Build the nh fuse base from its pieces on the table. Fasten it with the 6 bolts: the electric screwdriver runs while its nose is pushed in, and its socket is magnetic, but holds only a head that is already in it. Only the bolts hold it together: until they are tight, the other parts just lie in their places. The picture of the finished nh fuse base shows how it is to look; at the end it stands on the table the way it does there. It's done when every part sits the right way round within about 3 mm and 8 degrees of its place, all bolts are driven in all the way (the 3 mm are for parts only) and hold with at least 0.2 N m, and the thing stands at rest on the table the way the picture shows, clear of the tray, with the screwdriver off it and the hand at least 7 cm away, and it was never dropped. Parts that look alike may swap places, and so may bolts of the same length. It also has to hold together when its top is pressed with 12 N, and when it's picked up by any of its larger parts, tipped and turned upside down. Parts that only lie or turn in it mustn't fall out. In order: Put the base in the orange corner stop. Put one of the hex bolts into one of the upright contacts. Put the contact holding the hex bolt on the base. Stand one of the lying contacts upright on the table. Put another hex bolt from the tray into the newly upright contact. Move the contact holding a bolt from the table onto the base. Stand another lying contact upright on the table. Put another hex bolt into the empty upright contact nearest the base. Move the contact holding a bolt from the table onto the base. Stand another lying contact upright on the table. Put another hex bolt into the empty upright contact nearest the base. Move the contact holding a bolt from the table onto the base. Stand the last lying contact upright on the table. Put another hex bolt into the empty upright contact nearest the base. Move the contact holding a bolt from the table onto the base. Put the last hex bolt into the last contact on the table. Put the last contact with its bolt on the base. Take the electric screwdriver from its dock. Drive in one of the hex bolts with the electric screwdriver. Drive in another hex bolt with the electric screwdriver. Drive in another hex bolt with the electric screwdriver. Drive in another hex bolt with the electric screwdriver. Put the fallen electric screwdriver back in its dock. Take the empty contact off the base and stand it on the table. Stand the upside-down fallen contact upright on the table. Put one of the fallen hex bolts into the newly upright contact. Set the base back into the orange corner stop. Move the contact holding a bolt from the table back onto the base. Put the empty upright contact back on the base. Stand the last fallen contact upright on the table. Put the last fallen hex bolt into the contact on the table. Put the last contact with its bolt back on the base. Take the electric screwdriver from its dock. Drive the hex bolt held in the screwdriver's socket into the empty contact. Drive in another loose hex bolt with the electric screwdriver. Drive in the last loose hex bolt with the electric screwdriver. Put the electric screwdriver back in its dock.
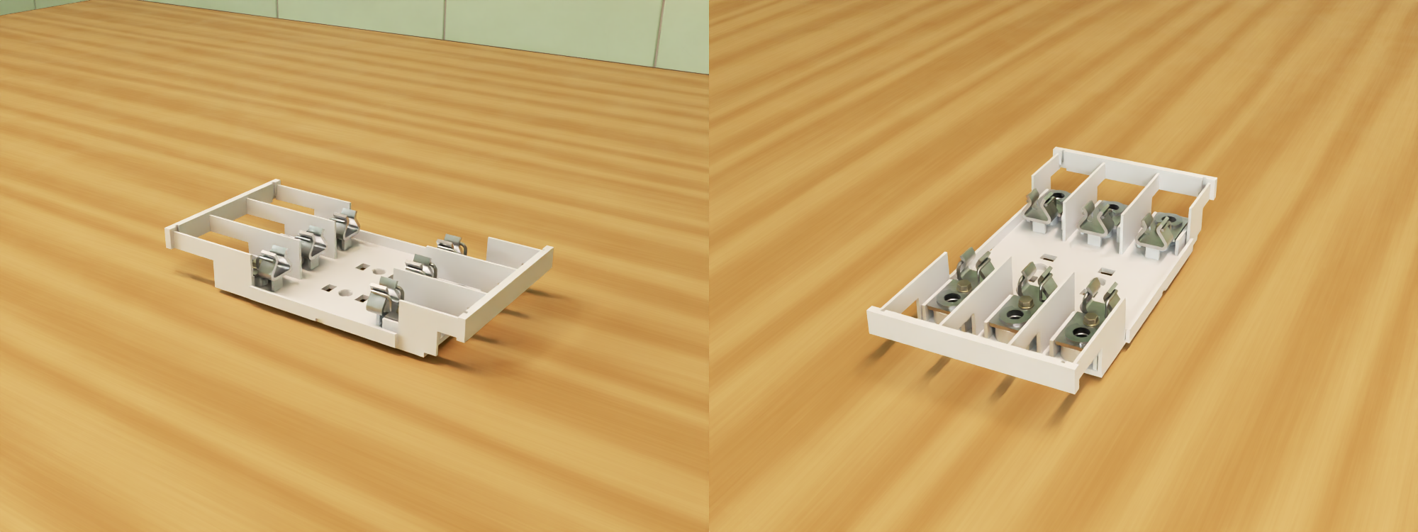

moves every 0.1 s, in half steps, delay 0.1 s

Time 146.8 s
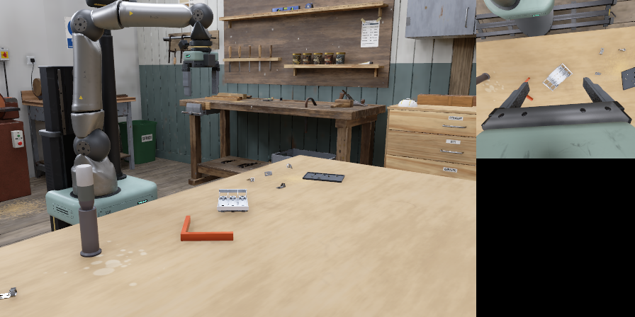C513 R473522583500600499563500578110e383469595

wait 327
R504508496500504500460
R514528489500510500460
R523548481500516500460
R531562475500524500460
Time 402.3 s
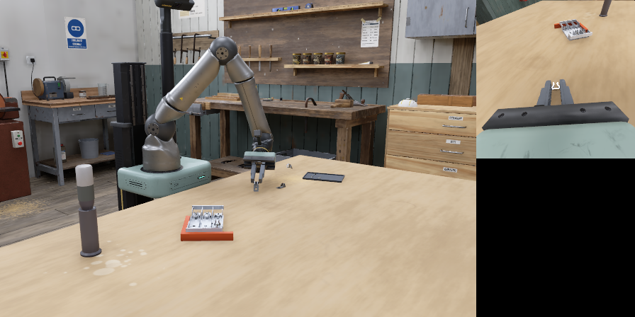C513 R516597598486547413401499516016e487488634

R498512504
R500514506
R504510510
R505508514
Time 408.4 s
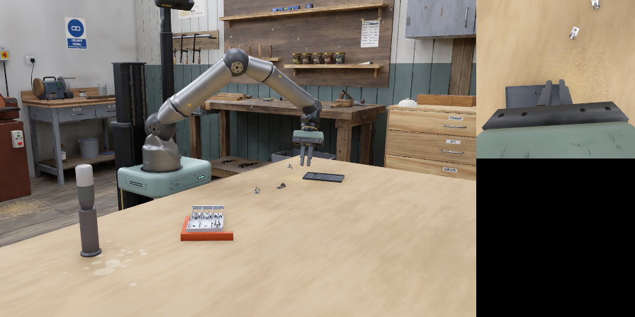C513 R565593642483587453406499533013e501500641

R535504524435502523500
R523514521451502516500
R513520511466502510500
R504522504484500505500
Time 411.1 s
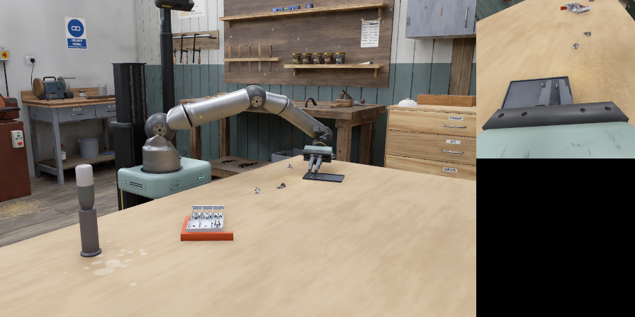C513 R572602647469548418406499535013e516531667

R500508496
R500506496
R500504498500498500500
R500502498
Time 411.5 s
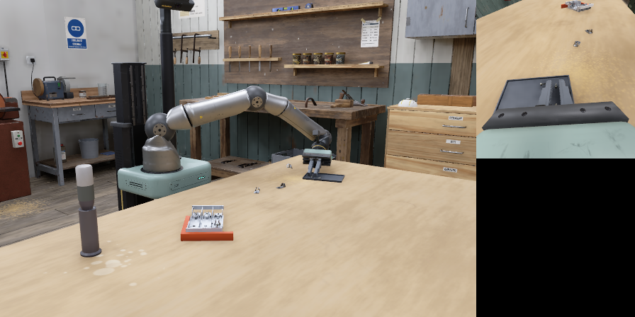C513 R571604646469548418406499535013e516532667

R500502500
R500504498
hold
hold
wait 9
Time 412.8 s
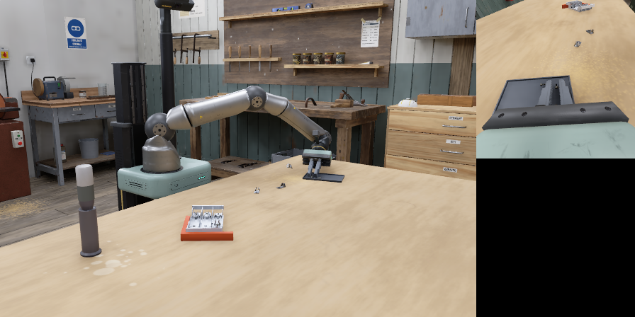C513 R571604645470547417406500534013e516532667

hold
R500504500500500500497
hold
R500504500502500500497
hold
R498504500500500500497
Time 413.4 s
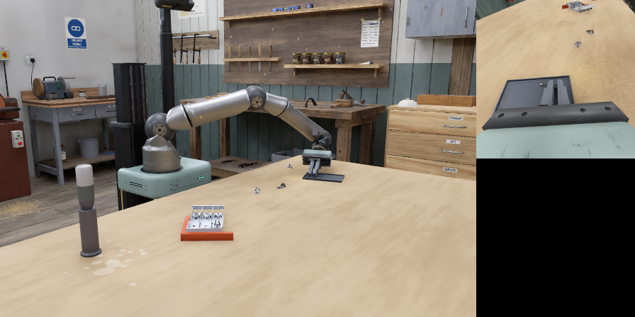C513 R571604645470547417406500534007e516532667

hold
hold
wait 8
R500498500
R500476500
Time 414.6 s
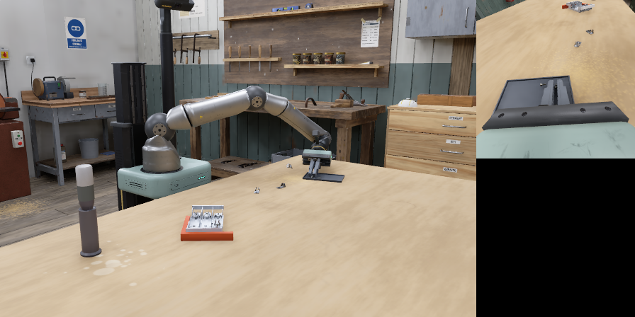C513 R571604645470547417406500534006e516532667

R496450496502500500500
R483436489508500498500
R469438477518498493500
R456464464530496489500
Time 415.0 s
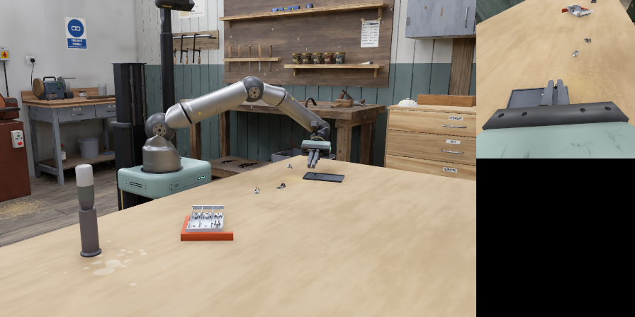C513 R569593643471551419406499534006e513523665

R448494452539496486500
R444506451543494486500
R440506455543494486500e428410417
R440508455541496486500
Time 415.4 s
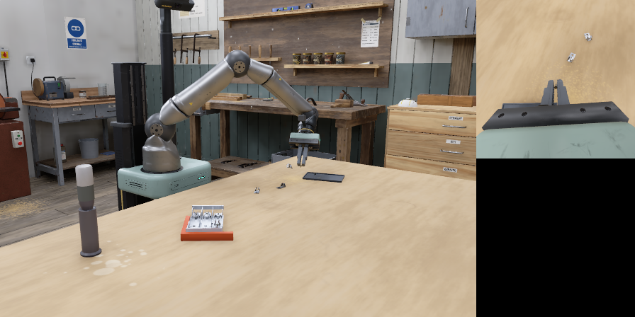C513 R555592632482578440404500529006e496494644

R438508451541496486500
R438506451541494488500
R438506449541494488500
R435508447543494488500
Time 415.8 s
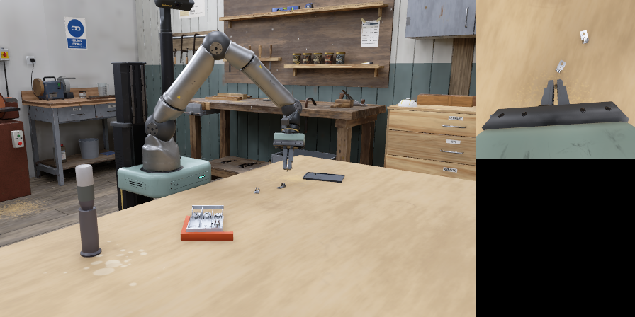C513 R543593622491593463403501525006e482483633

R434506449544494490500
R438506453542496490500
R442508453542496490500
R442508449542494490500
